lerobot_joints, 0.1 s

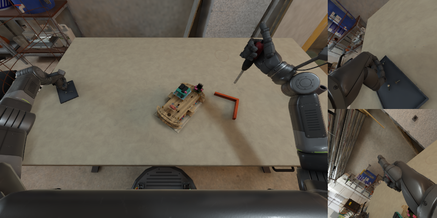R joints 14 43 6 106 109 -35 35, 518 -268 326, 26 96 9, 96 -26 10, 0, tips 67 94 79, 22 34 72, 5 29 63, -11 28 63, -30 56 80. L joints 59 43 -39 27 62 -42 -8, 608 589 -1, 0 0 -100, -95 -31 0, 0, tips 18 -41 105, 19 -54 107, 7 -44 66, -10 -42 59, -21 -41 53. Torso joints 274. Base. Head 0 55. Camera 91 0 590, 53 0 -85, 0 -100 0
{"right_j1.pos": 14.4, "right_j2.pos": 43.0, "right_j3.pos": 5.6, "right_j4.pos": 105.6, "right_j5.pos": 109.0, "right_j6.pos": -34.7, "right_j7.pos": 34.7, "right_grip.pos": 0, "right_thumb_x.pos": 66.6, "right_thumb_y.pos": 94.1, "right_thumb_z.pos": 79.2, "right_index_x.pos": 21.6, "right_index_y.pos": 34.1, "right_index_z.pos": 72.4, "right_middle_x.pos": 5.1, "right_middle_y.pos": 28.6, "right_middle_z.pos": 62.6, "right_ring_x.pos": -10.7, "right_ring_y.pos": 28.1, "right_ring_z.pos": 63.5, "right_little_x.pos": -30.5, "right_little_y.pos": 56.0, "right_little_z.pos": 80.3, "left_j1.pos": 58.7, "left_j2.pos": 42.9, "left_j3.pos": -39.4, "left_j4.pos": 26.8, "left_j5.pos": 61.9, "left_j6.pos": -42.2, "left_j7.pos": -8.4, "left_grip.pos": 0, "left_thumb_x.pos": 18.0, "left_thumb_y.pos": -40.8, "left_thumb_z.pos": 105.4, "left_index_x.pos": 19.0, "left_index_y.pos": -54.2, "left_index_z.pos": 107.1, "left_middle_x.pos": 6.6, "left_middle_y.pos": -43.7, "left_middle_z.pos": 66.0, "left_ring_x.pos": -10.1, "left_ring_y.pos": -41.6, "left_ring_z.pos": 58.8, "left_little_x.pos": -21.4, "left_little_y.pos": -40.6, "left_little_z.pos": 53.5, "t1.pos": 274.3, "forward.pos": 0.0, "left.pos": 0.0, "turn_left.pos": 0.0, "pan.pos": 0.1, "tilt.pos": 54.9}

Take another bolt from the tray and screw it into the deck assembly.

{"right_j1.pos": 14.4, "right_j2.pos": 43.3, "right_j3.pos": 5.6, "right_j4.pos": 105.7, "right_j5.pos": 108.9, "right_j6.pos": -34.7, "right_j7.pos": 34.9, "right_grip.pos": 0, "right_thumb_x.pos": 64.1, "right_thumb_y.pos": 95.3, "right_thumb_z.pos": 79.5, "right_index_x.pos": 21.8, "right_index_y.pos": 34.2, "right_index_z.pos": 70.8, "right_middle_x.pos": 5.2, "right_middle_y.pos": 29.9, "right_middle_z.pos": 60.2, "right_ring_x.pos": -10.9, "right_ring_y.pos": 30.3, "right_ring_z.pos": 60.8, "right_little_x.pos": -30.5, "right_little_y.pos": 56.8, "right_little_z.pos": 80.9, "left_j1.pos": 58.4, "left_j2.pos": 43.6, "left_j3.pos": -39.6, "left_j4.pos": 28.4, "left_j5.pos": 61.5, "left_j6.pos": -42.9, "left_j7.pos": -7.3, "left_grip.pos": 0, "left_thumb_x.pos": 18.0, "left_thumb_y.pos": -41.9, "left_thumb_z.pos": 105.0, "left_index_x.pos": 19.2, "left_index_y.pos": -53.1, "left_index_z.pos": 106.6, "left_middle_x.pos": 6.6, "left_middle_y.pos": -44.0, "left_middle_z.pos": 67.6, "left_ring_x.pos": -10.1, "left_ring_y.pos": -41.3, "left_ring_z.pos": 59.3, "left_little_x.pos": -20.9, "left_little_y.pos": -40.4, "left_little_z.pos": 54.1, "t1.pos": 274.4, "forward.pos": 0.0, "left.pos": -0.2, "turn_left.pos": 0.0, "pan.pos": 0.0, "tilt.pos": 54.9}
